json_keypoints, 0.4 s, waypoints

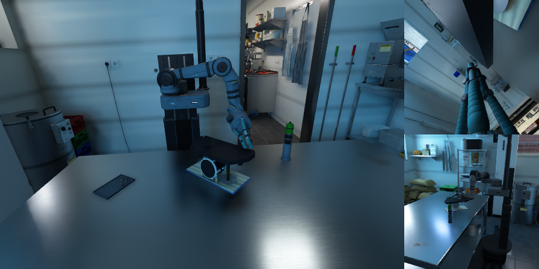R 568 320 165, 97 -2 -24, -24 0 -97, 12. Base. Camera 1293 115 512, -93 2 -37, 4 100 -5
{"arm": {"points": [451.4, 321.7, 193.6, 571.7, 319.6, 180.4, 564.2, 319.7, 149.6]}, "base": [0.0, 0.0, 0.000]}

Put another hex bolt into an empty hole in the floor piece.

{"arm": {"points": [454.0, 328.7, 187.7, 573.5, 325.8, 171.1, 566.9, 326.0, 145.2]}, "base": [0.0, 0.6, 0.000]}
